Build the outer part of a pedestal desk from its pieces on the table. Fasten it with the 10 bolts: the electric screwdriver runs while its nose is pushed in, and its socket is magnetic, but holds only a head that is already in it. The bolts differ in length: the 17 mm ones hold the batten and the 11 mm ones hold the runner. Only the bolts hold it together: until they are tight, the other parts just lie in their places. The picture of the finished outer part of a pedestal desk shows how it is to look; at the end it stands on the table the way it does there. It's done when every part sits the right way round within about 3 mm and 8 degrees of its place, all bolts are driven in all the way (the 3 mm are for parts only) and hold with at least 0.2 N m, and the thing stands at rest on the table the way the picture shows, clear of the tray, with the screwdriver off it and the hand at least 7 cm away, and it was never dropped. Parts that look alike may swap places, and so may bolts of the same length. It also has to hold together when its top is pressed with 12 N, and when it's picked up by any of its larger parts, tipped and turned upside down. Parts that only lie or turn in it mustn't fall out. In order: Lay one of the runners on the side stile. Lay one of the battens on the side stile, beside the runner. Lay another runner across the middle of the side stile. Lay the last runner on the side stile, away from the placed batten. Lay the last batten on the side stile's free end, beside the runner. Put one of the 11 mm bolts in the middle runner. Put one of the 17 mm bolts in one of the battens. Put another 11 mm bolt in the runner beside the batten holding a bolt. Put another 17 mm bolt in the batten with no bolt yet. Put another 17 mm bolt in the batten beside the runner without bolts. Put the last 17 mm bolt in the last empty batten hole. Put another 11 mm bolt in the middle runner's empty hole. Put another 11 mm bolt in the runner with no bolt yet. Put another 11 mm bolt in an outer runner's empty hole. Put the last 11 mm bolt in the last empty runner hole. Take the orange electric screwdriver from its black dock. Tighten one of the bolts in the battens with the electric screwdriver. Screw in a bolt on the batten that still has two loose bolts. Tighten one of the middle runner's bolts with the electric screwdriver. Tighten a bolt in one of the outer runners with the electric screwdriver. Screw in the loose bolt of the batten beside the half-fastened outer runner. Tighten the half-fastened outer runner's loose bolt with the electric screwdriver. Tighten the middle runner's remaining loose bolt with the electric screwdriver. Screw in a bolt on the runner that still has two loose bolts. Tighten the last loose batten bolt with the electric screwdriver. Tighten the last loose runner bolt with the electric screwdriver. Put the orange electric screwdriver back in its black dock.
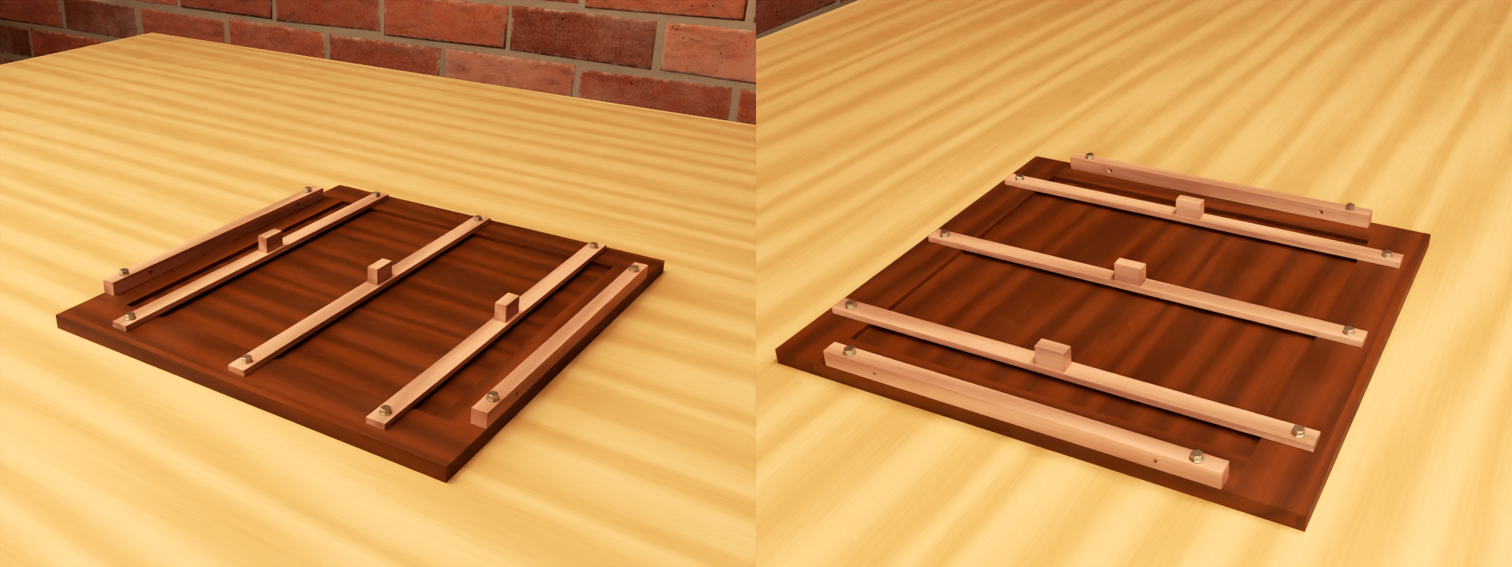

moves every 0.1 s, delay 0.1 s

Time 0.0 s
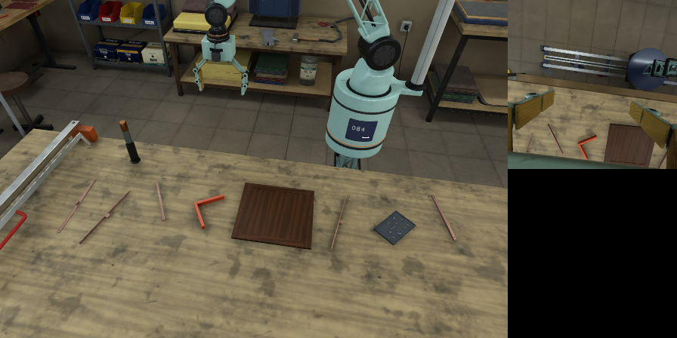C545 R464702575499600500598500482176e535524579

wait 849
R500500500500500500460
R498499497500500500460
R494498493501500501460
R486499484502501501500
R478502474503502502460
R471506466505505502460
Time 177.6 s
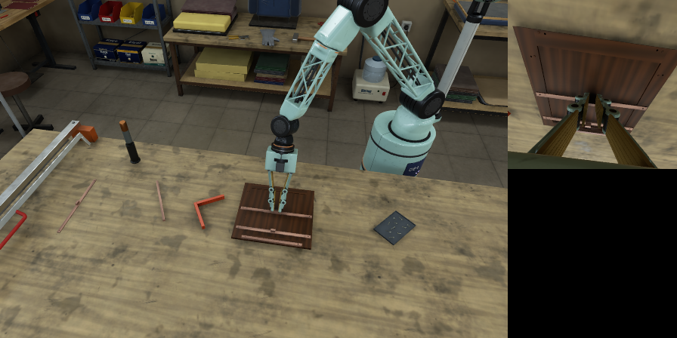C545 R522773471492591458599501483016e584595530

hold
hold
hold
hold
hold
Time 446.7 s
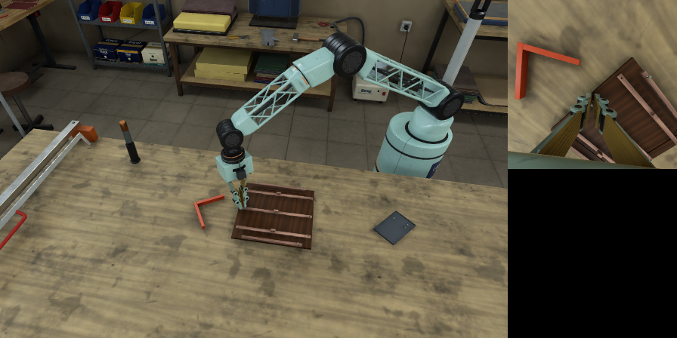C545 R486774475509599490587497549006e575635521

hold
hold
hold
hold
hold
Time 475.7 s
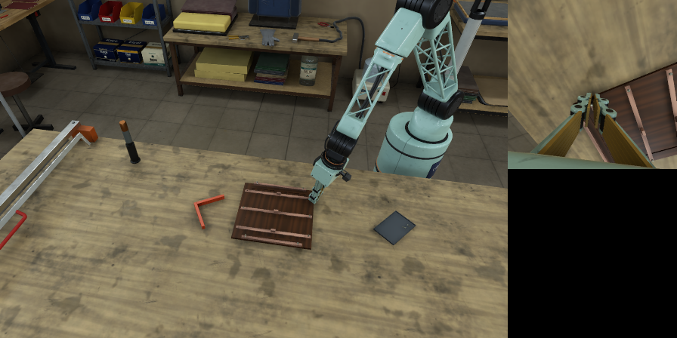C545 R563774483485598511434498425006e623589509

hold
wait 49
R500501500500500499508
hold
hold
hold
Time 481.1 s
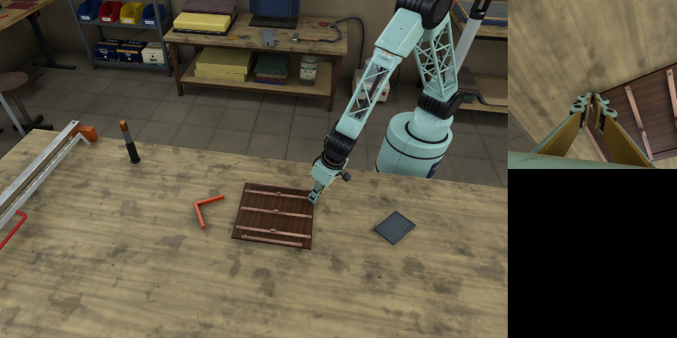C545 R563774482486598511434499425014e623589509

R500501500
R499496500
R500488500500500500495
R505478499500500501500
R512471496501499502500
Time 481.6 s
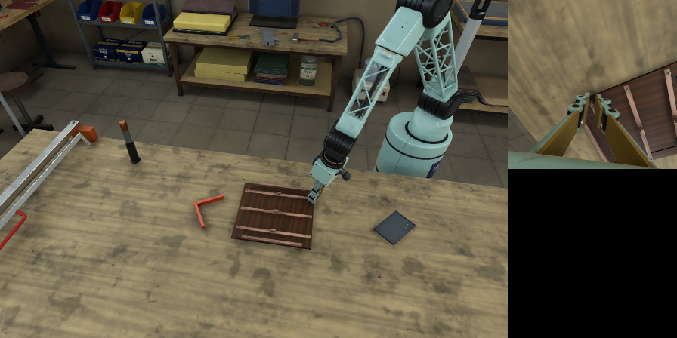C545 R563770482486598511434499425014e627586511

R525472490503498503505
R537477485504497503500
R545485483505496503500
R547490482505496504500
R550495480504497504500
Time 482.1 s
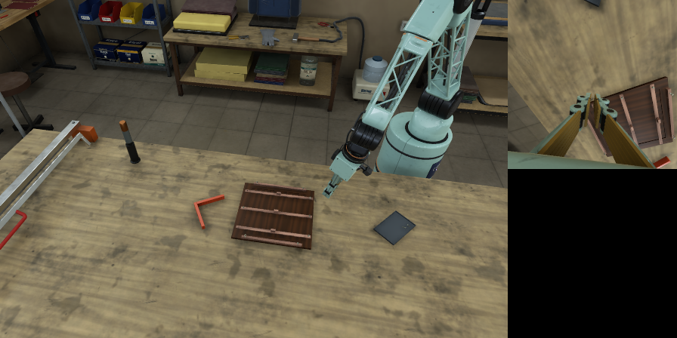C545 R580758476478597514438498421009e646577508

R552496481504497503500
R550498480504496502500
R549500479504496502500
R549501481504497503500
R549502481503497503500
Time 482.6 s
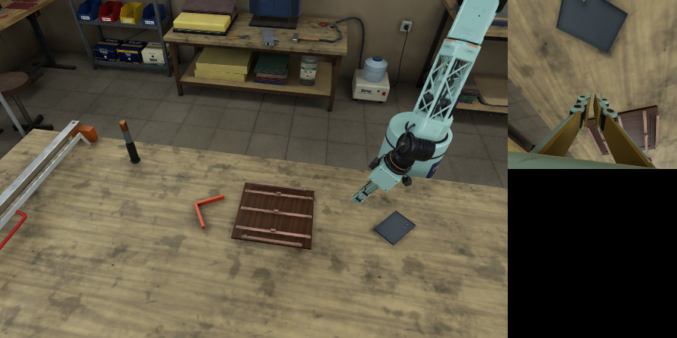C545 R607756465469593519444498417009e665575497

R551504480503497502500
R551507480503497502500
R550509480504497503500
R549511482504496503500
R543518484503497502500
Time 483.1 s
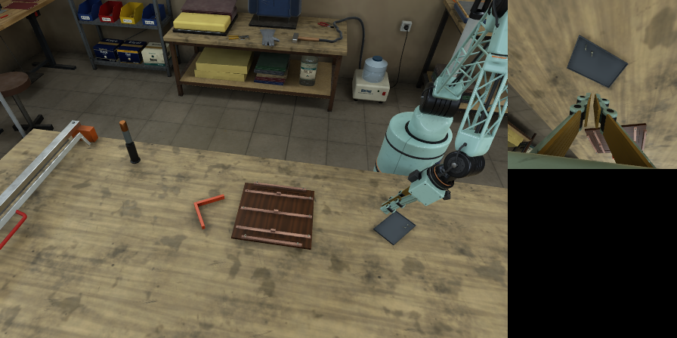C545 R634759454459588523449499414009e685579483

R536524487502497502500
R523527492
R511524497
R502517500
R500511500
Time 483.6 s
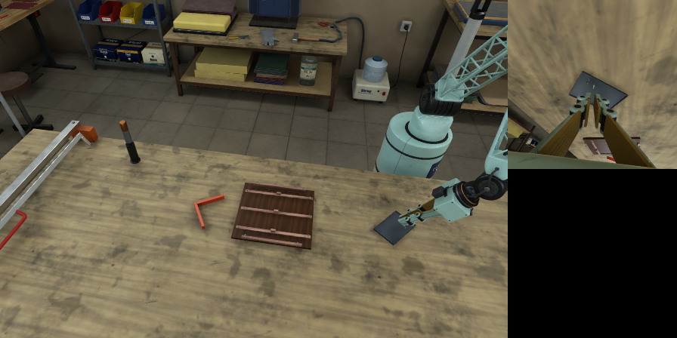C545 R647770450454586524453500412009e692587471

hold
R500501500
hold
R500500500500500500500
hold
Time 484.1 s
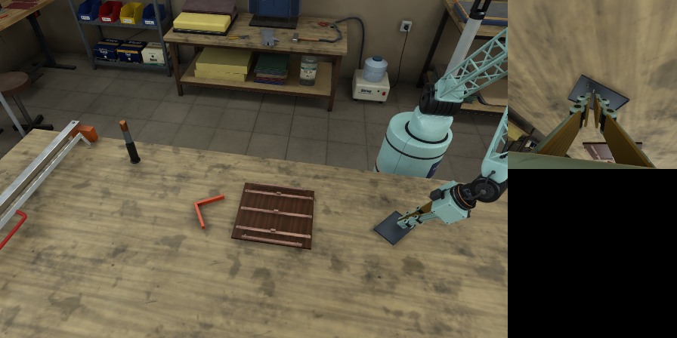C545 R647772450456586524452500412009e691588470

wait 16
R500501500
R501502500
R501503500
R500504500
R500505500
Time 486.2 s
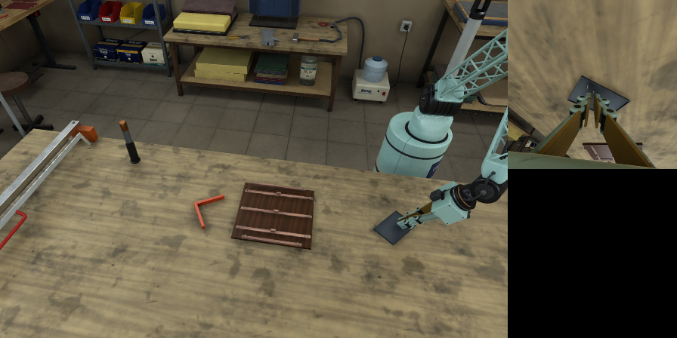C545 R647773450456586524452500412009e691589469

R500504500
R500504500
R500504500
hold
R500502500
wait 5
R500502500500500500495
hold
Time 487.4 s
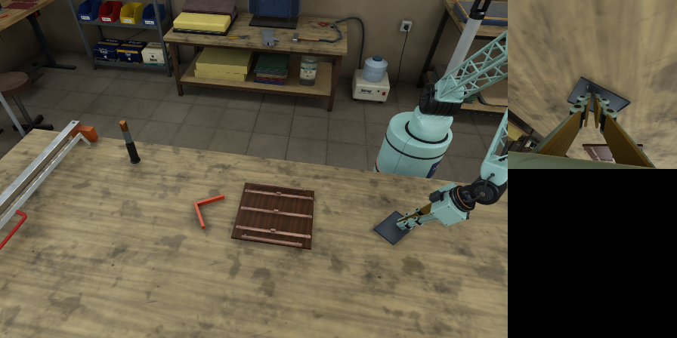C545 R647775450456586524453500412009e691590468

hold
hold
R501499499
hold
R500502500
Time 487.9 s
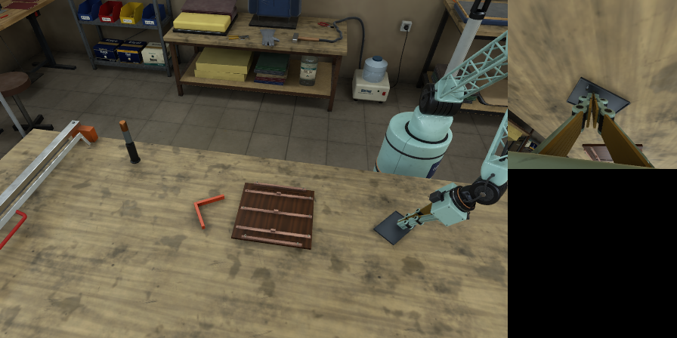C545 R647774450456586524453500412001e691590468

hold
hold
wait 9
R499499500
R499494500
R498488500500502500500
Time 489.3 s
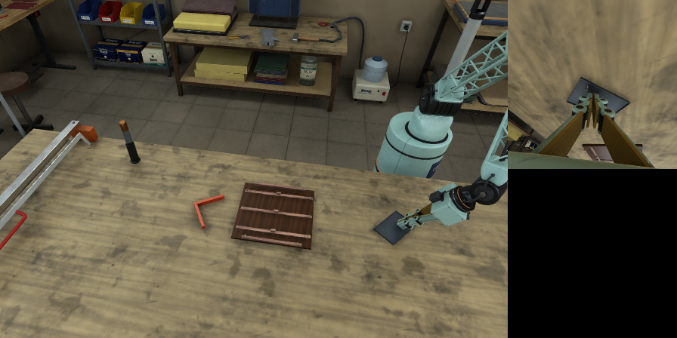C545 R647774450456586524453500412001e691590468

R496483499501506501500
R490486497501510501500
R484494496502513502500
R484504496502512502500
R491511496501509502500
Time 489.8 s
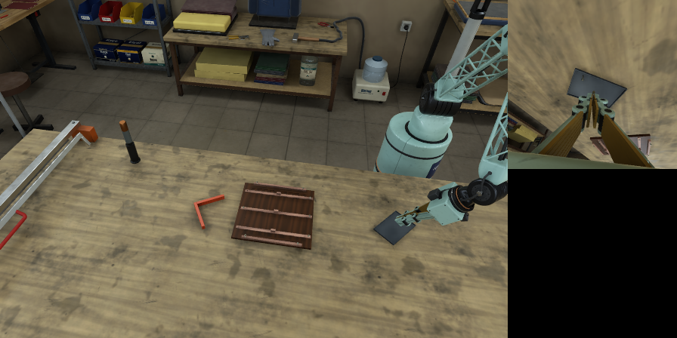C545 R642769448459585533438501422001e686590469

R496511499
R498509500500501501500
R500505501
R500502500
hold
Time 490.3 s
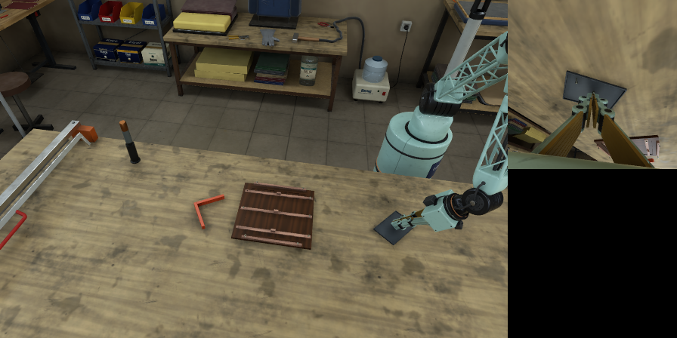C545 R641773448460585535435500424001e685594465

hold
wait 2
R500501500
R500502500
R500504500
R500506500
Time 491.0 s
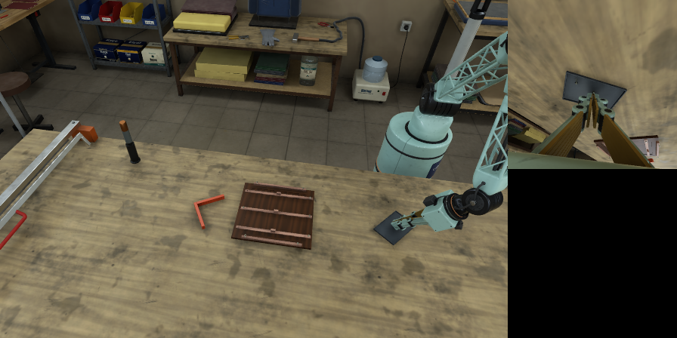C545 R641774448460585535435500424001e685594464

R500505500
R500503500
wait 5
R500502500
R500500500
R500499500500500500508
hold
R500499500
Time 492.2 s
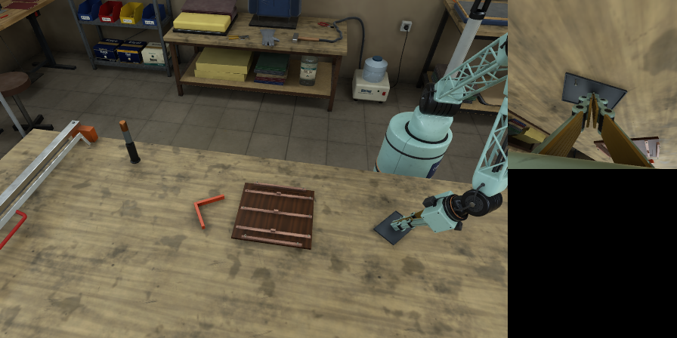C545 R641775448459585535435500424001e685595464

hold
R500499500
R500492500
R500486500
R500483500
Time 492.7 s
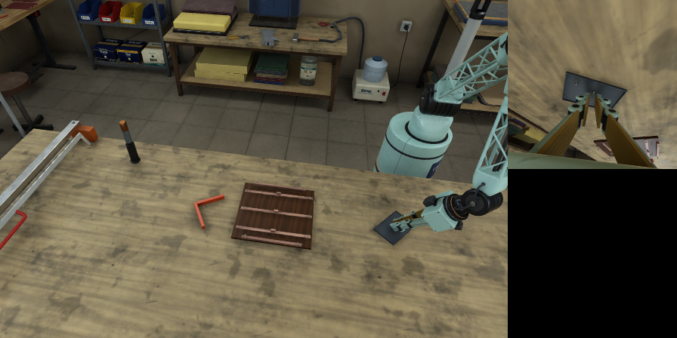C545 R641772448459585535435500424014e685592466

R500486500
R500491500
hold
hold
hold
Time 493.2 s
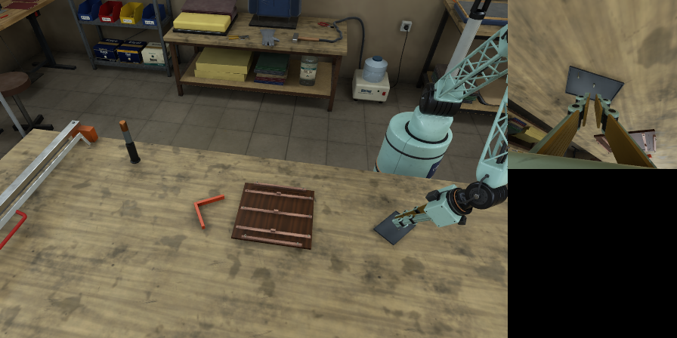C545 R641767448460585535435500424014e686590469

hold
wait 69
R500499500501499499500
R500497500502498498500
R501497500504495496500
R502498499507492494500
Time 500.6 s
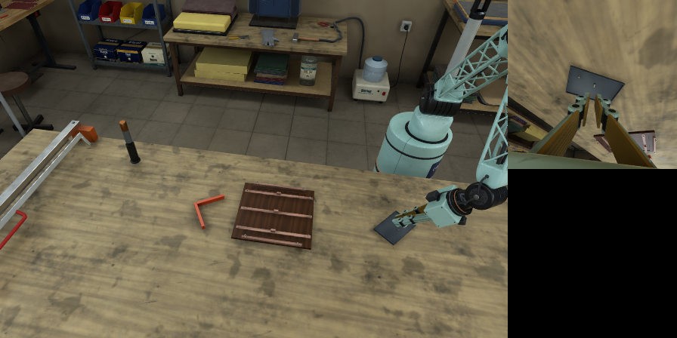C545 R641767448460585535436502423014e686589469

R503500499509490492500
R503500499511488491500
R502500500511488490500
R503500499511488490500
R502500501511488491500
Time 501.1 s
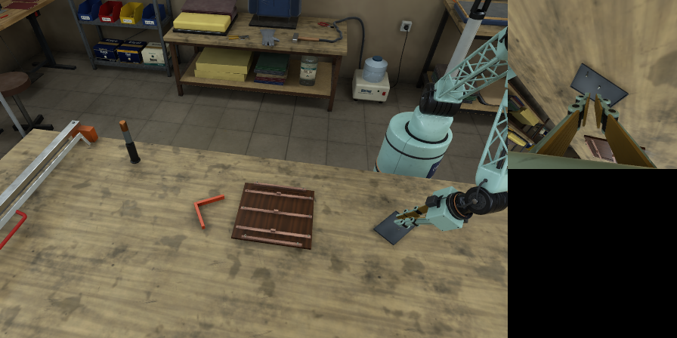C545 R642766447466584543456526414014e684592466

R502501500511488491500
R502501500511488490500
R502500499511488490500
R502499500511488491500
R502500500511488491500
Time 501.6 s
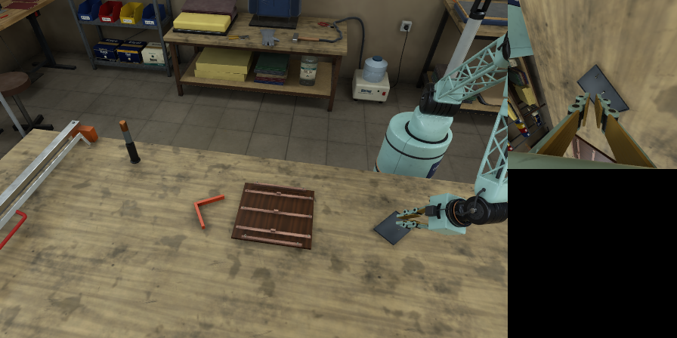C545 R643766447470580552484549414014e683597461

R502500500511488491500
R501500499511488491500
R501501499511488491500
R501502500511488491500
R502501499511488491500
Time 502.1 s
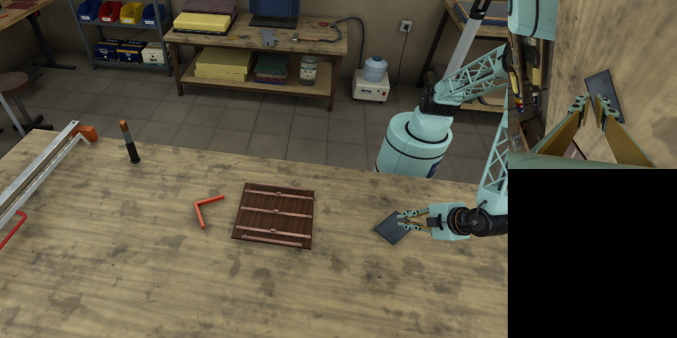C545 R644766447470574560513566426014e683603455

R502500499511488491500
R501500499511488491500
R500500499511488491500
R501501500511488491500
R501501500511487491500
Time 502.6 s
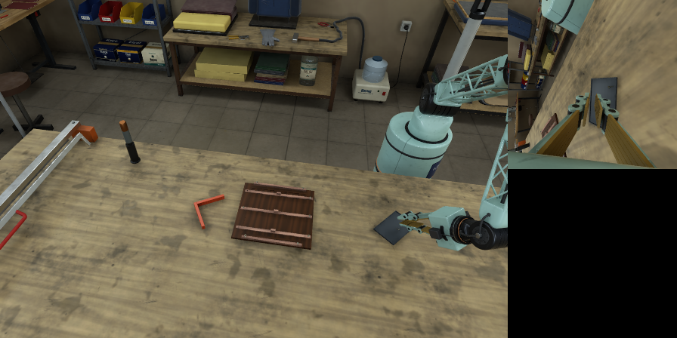C545 R645766446468567567541574446014e684610449

R501500499511487491500
R501500499511488491500
R501501499511488491500
R500501499511488491500
R500501498511488491500
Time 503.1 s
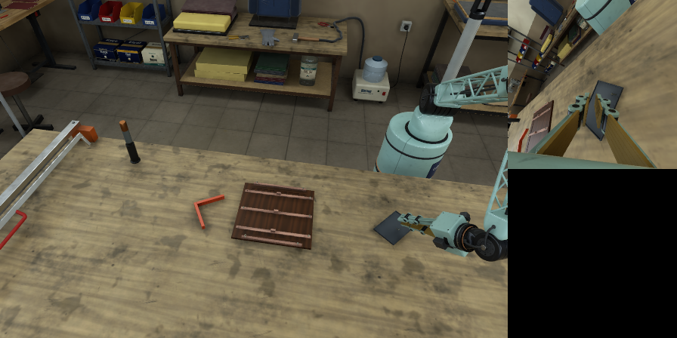C545 R646767446464560571562573470014e686615445

R500501499511487491500
R501501499511487491500
R501501500511487491500
R500502500511488491500
R500502500511488491500
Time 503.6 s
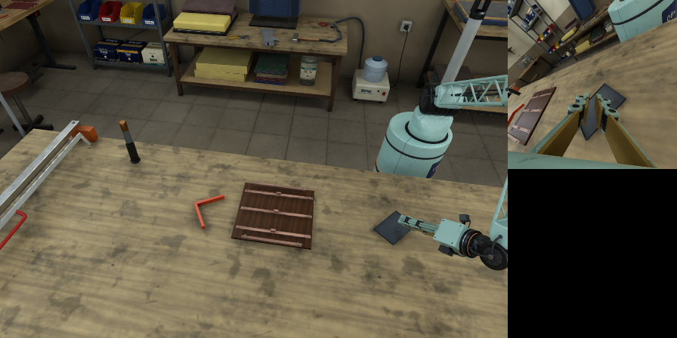C545 R646767445456552573579561504014e691621440

R499501499511488491500
R500501499510487491500
R500502499510487491500
R500502500511487491500
R499503499511488490500
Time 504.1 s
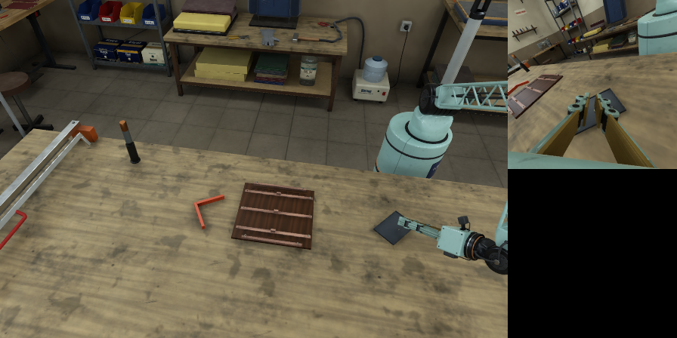C545 R646768445447546572584543534014e696624437

R500503499511488491500
R499502498510487491500
R499502498510487491500
R499502499510488490500
R500503498511488490500
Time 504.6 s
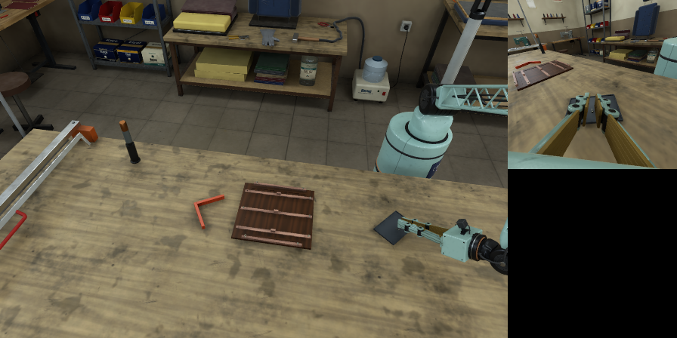C545 R645769445440542568579521557014e699626436

R500503499509489492500
R500505499507490494500
R500506500505493496500
R500507499502497498500
R499506500
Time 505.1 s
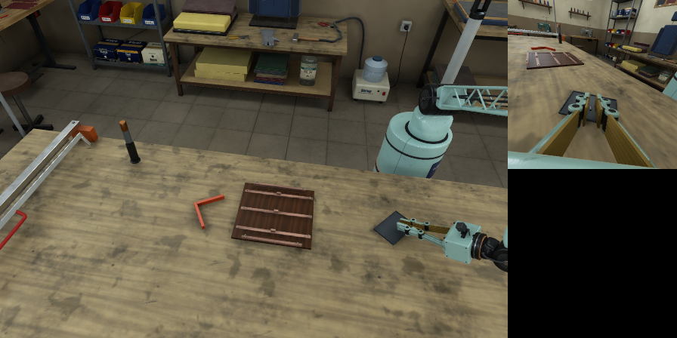C545 R645772444433540562568500573014e703628434

hold
hold
hold
hold
hold
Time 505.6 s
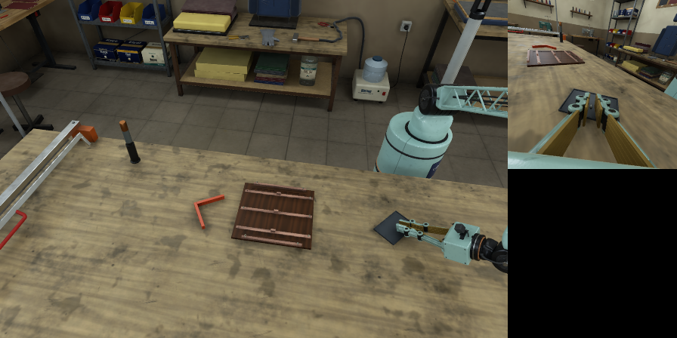C545 R645773444433541562568500573014e703629434

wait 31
R500501499
R501502499
R501504499
R500506500
R500507500
R500506500
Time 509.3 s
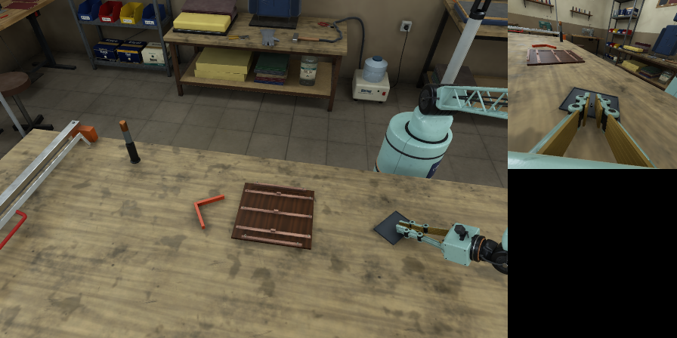C545 R645775444433541562568500573014e703630433

R500504500
R500504500500500499493
R500503500
R500501500
R500499501
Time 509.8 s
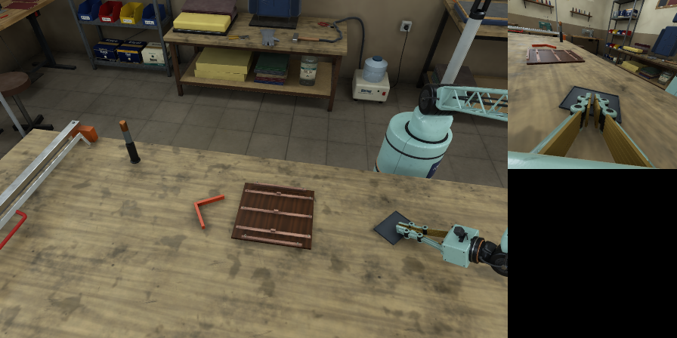C545 R645776444433540563569500573006e703632432

hold
R500501500
hold
hold
hold
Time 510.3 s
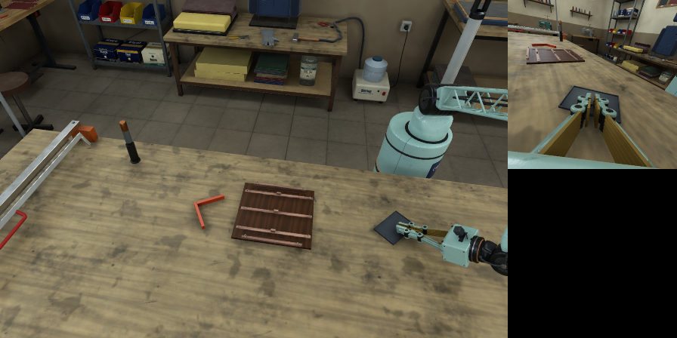C545 R645776444434541563569500573006e703631433

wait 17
R500500500
R500495500
R499488500499500500500
R492478501498502499500
R482472502497504497500
R467473502495506495500
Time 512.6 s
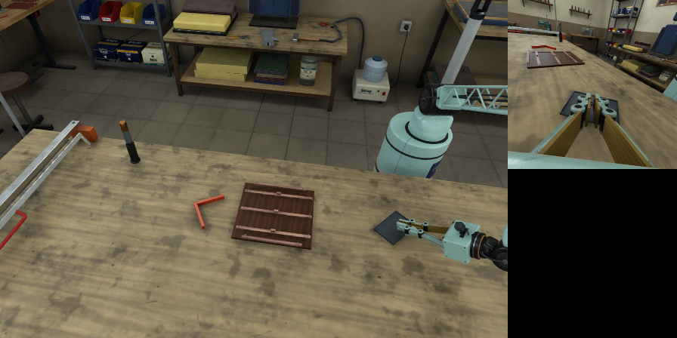C545 R643769444435543563569500572006e702626436

R456478502493509493500
R449484502492511492500
R448487502491512493500
R447489501490511494500
R446490502489510494500
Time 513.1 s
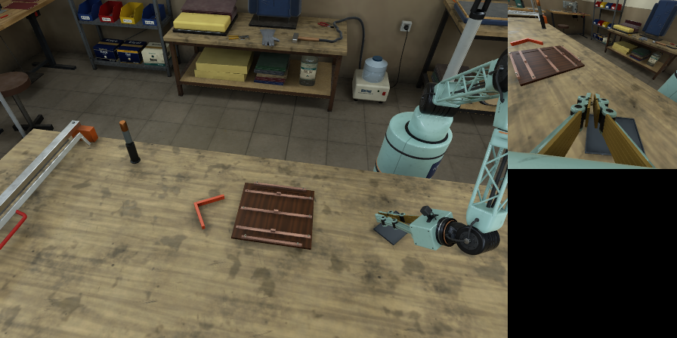C545 R615759445456561566583499556006e671609453

R445492502489510494500
R445494501488510495500
R445495501488510496500
R446494503488510496500
R445497503488510496500
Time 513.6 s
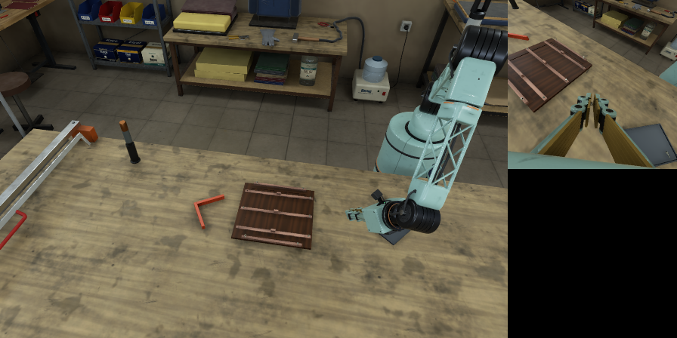C545 R586755446478578558593499537006e646605468

R445498503488510497500
R445499502487510498500
R447499503487510499500
R446499503487510499500
R447500502487510500500
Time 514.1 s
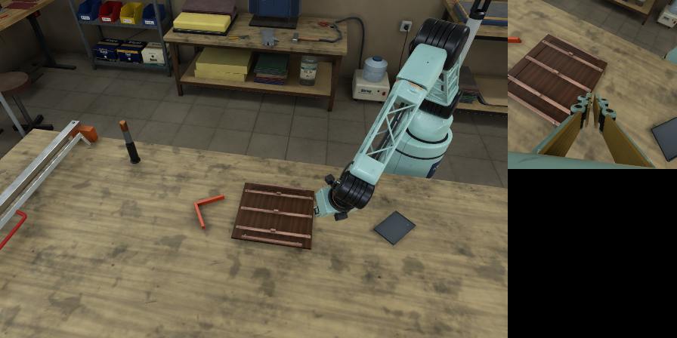C545 R556753448494590543599499517006e625607481

R447500502486511500500
R448501502486511501500
R446503503486511501500
R445505503486511502500
R444507504486511502500
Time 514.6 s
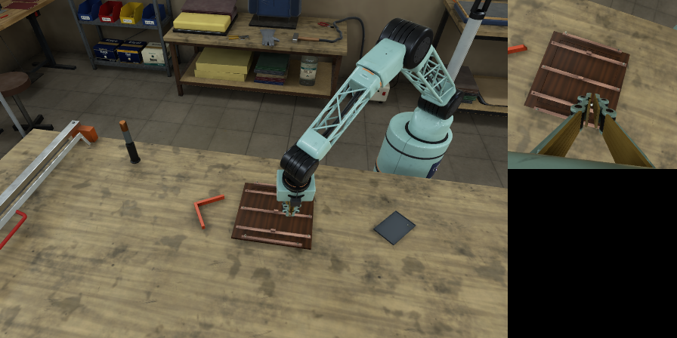C545 R530753449501597524600499498006e610611492

R444509503485512503500
R444511503485512504500
R446512502485512505500
R449515500485512506500
R454518500486511506500
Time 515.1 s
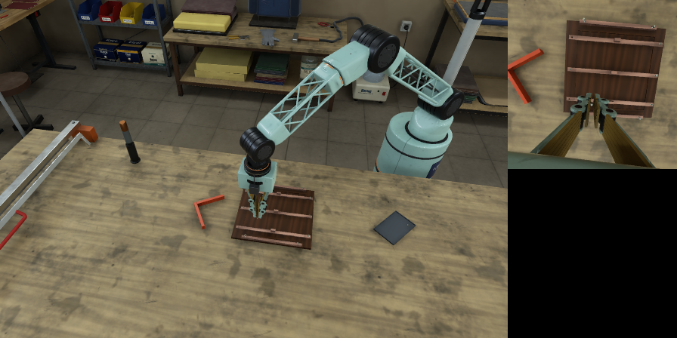C545 R498759451500600497596499473006e590623506

R463522500489508505500
R474524501493505504500
R486521500496503503500
R496515500
R501509498
